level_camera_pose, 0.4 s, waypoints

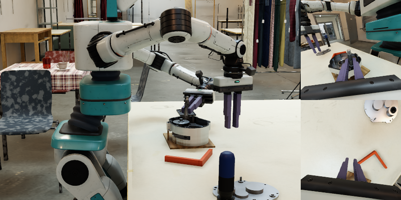R 277 400 1454, 0 100 -1, -93 -1 -37, 20. L 146 414 1728, -44 22 -87, -89 3 45, 16. Base. Camera 519, 0 21 98, 100 1 0
R569600613500600499407499463020 L537603682456522413411503545016 B500500500

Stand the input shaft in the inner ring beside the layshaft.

L536603682457528414411502546009
